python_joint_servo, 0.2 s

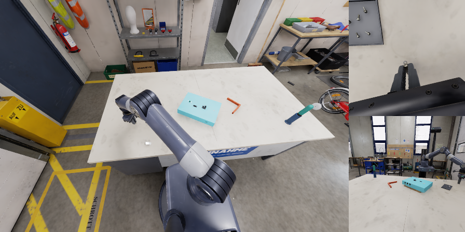R joints -41 75 43 -1 64 -28, 530 402 53, -2 -4 -100, -94 35 1, 9. Torso joints 545. Base. Head -6 54. Camera 14 148 801, 58 -6 -81, -10 -99 0
arm.servo_j([-0.713, 1.310, 0.756, -0.016, 1.109, -0.496])
arm.gripper.move(0.009)
torso.move(0.545)
base.move(0.000, 0.000, 0.000)
head.move(-0.103, 0.941)

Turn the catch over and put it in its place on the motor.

arm.servo_j([-0.650, 1.225, 0.860, -0.019, 1.089, -0.549])
arm.gripper.move(0.007)
